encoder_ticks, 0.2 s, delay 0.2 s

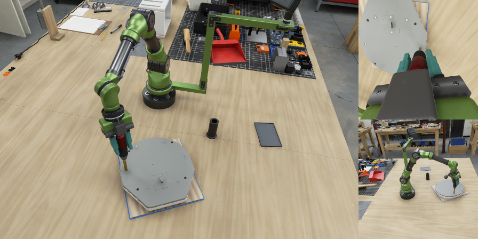R joints 8 25 2 86 -7 70 -72, 495 -7 189, 19 18 -96, 67 -74 -1, 37. Camera 1027 251 896, -71 -10 -70, -18 98 5
2134,2332,2072,3029,1973,2840,1224,37

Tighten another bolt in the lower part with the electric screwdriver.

2132,2335,2072,3036,1974,2829,1227,27
